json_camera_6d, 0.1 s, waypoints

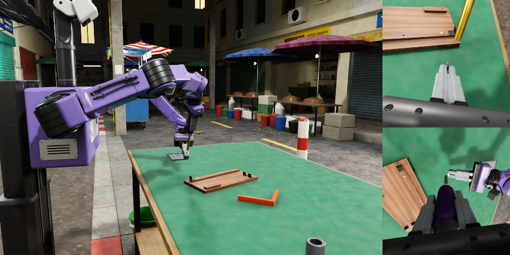R -1 -11 1283, -10 78 62, -45 -59 67, 32. L -24 137 1424, 15 75 -65, -97 -2 -25, 2. Base. Camera 1203, 0 -99 -15
{"right": {"position": [-0.001, -0.011, 1.283], "rotation": [-0.890, 0.209, -0.405, -0.445, -0.590, 0.674], "gripper": 0.032}, "left": {"position": [-0.024, 0.137, 1.424], "rotation": [0.195, -0.664, -0.722, -0.969, -0.015, -0.248], "gripper": 0.002}, "base": [0.000, 0.000, 0.000]}

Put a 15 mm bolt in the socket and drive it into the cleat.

{"right": {"position": [-0.001, -0.012, 1.282], "rotation": [-0.890, 0.207, -0.407, -0.445, -0.590, 0.674], "gripper": 0.022}, "left": {"position": [-0.022, 0.138, 1.413], "rotation": [0.126, -0.703, -0.699, -0.979, 0.025, -0.202], "gripper": 0.000}, "base": [0.000, 0.000, 0.000]}
